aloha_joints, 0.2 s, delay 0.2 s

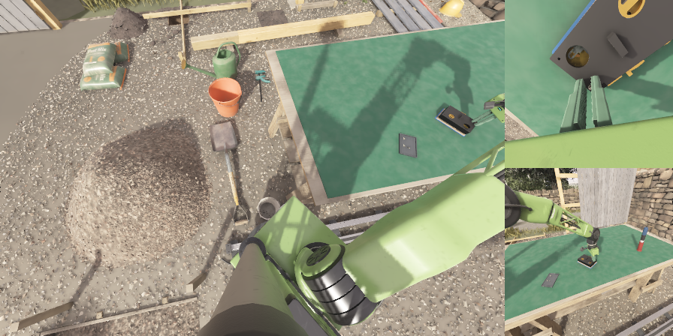R joints 8 61 63 -2 53 25, 1095 -152 31, 5 -3 -100, 53 85 0, 10. Torso joints 578. Base. Camera -21 235 713, 25 26 -93, 72 -69 0
[0.140, 1.063, 1.106, -0.028, 0.917, 0.441, 0.10, 0.578, 0.000, 0.000, 0.000]

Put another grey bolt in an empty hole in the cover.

[0.165, 0.996, 1.203, 0.152, 0.969, 0.414, 0.14, 0.578, 0.000, 0.000, 0.000]
